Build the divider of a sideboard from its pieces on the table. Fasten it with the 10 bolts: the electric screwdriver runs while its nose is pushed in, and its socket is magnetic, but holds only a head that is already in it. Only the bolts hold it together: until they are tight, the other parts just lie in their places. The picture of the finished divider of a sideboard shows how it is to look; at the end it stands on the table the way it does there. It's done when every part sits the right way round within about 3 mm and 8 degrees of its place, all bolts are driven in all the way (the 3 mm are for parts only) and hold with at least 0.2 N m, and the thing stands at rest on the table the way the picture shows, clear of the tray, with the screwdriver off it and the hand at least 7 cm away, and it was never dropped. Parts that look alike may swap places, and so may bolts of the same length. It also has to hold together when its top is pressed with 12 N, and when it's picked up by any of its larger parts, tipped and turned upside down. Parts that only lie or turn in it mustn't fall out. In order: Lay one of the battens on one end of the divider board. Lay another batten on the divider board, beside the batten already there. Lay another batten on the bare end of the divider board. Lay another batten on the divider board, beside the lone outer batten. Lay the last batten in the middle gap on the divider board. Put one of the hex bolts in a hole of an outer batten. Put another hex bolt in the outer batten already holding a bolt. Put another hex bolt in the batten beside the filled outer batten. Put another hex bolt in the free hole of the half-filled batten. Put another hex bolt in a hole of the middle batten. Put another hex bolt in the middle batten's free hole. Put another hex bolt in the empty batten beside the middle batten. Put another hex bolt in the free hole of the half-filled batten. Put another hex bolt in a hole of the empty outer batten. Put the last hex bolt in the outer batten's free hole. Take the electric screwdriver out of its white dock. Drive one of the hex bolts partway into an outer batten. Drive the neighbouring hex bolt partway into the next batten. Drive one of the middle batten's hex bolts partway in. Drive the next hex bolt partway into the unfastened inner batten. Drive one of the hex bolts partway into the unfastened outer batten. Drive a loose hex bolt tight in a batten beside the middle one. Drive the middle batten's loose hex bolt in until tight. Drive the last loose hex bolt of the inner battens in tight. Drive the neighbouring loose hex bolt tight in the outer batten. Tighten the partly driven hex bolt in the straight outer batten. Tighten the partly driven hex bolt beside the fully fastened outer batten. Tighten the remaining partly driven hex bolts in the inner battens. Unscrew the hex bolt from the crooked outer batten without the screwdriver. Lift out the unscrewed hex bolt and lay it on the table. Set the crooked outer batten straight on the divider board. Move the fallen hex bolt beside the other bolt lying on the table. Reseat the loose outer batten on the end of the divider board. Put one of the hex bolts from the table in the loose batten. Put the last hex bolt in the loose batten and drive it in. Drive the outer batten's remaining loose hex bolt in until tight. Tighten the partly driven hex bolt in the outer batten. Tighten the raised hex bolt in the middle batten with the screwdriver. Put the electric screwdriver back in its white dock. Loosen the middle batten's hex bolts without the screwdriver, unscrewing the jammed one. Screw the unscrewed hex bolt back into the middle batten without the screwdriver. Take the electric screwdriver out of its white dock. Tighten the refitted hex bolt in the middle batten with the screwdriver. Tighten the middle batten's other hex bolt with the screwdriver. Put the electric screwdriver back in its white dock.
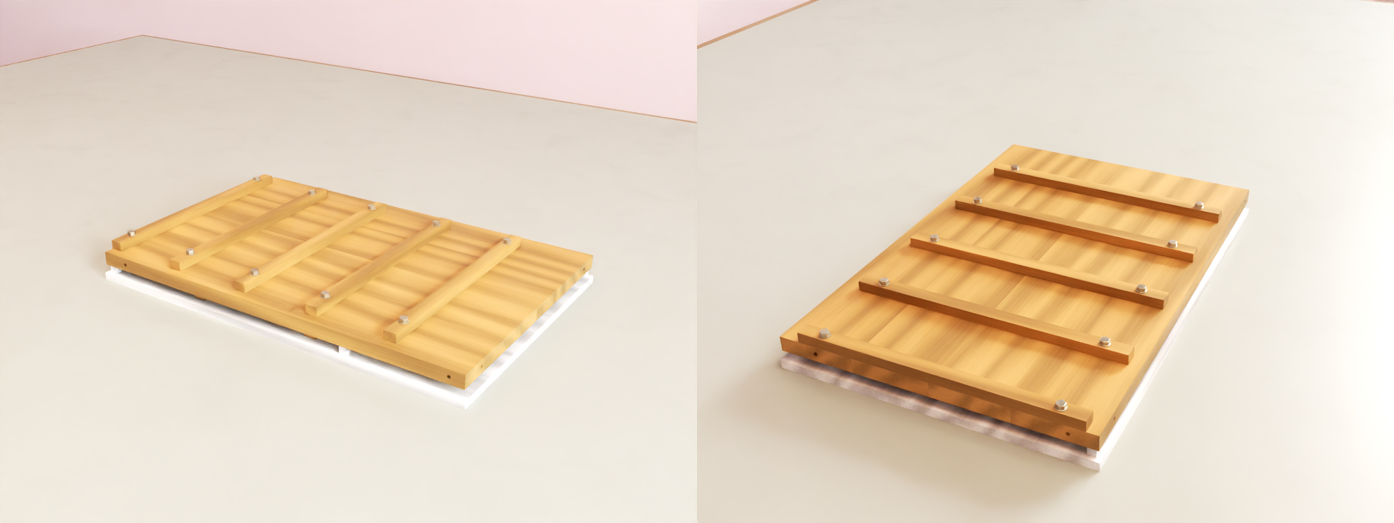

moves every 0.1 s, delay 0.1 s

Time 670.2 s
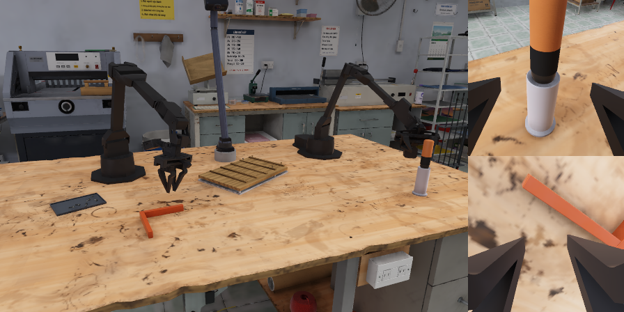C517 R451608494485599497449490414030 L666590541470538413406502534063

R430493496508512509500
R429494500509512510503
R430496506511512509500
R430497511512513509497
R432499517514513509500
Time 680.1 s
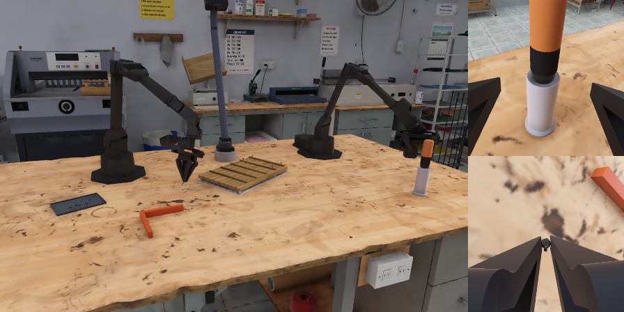C517 R462608517487594470454467417006 L666590541470538413406502534063

R554484548494489481500
R550484552496489481500
R547484555498489480500
R544484558499489480500
R540485560501489481500
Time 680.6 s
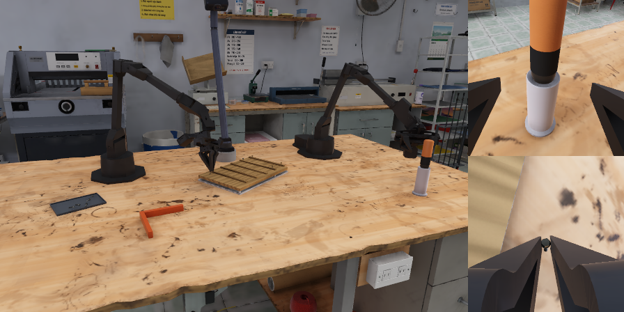C517 R482606537513592464459472413006 L666590541470538413406502534063

R535489563502489482500
R532493565504489484500
R528493568505489484500
R524493568506489485500
R520496564506489487500
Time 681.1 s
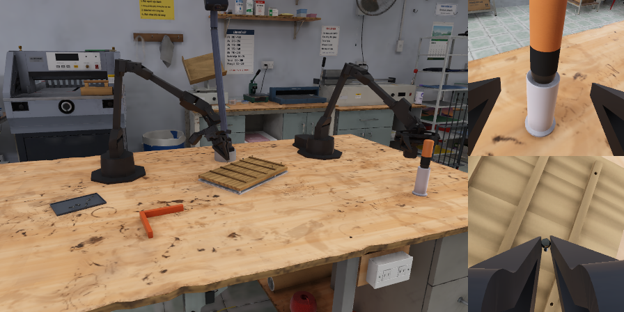C517 R496604562538588471466484407006 L666590541470538413406502534063

R515499556506489489500
R511505538505490492500
R507510520503491495500
R505510507501493497500
R503507501
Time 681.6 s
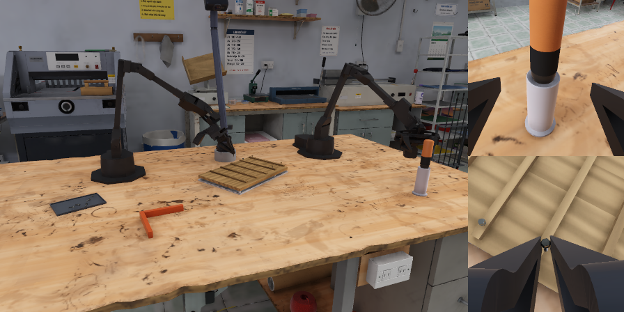C517 R501605582552584484478495403006 L666590541470538413406502534063

R502503499
hold
R502499499500499499500
hold
hold
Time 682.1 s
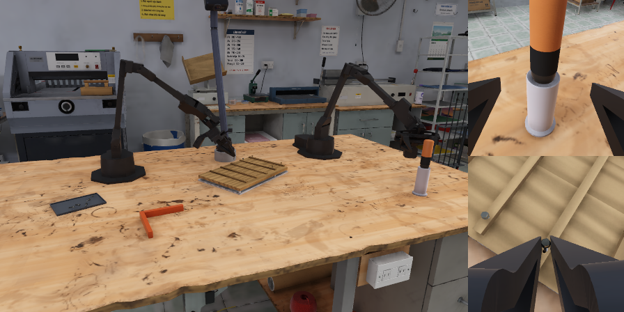C517 R502608582554583485481495402006 L666590541470538413406502534063

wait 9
R501498499501500499500
R502501499502499499500
R502504499503498499500
R502507498504497498500
R501508498504497498500
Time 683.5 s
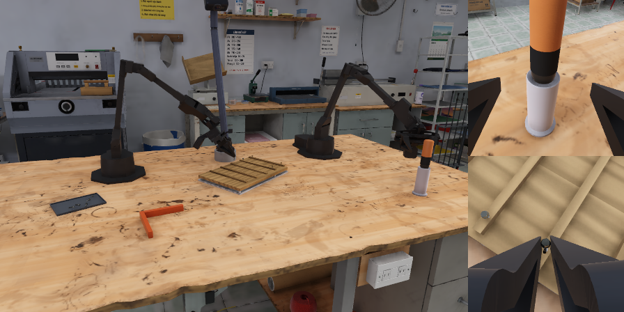C517 R502609582554583487483496402006 L666590541470538413406502534063

R501507498
R502505499501498499500
R502503500
R503502500500499499500
R505499500501499498500
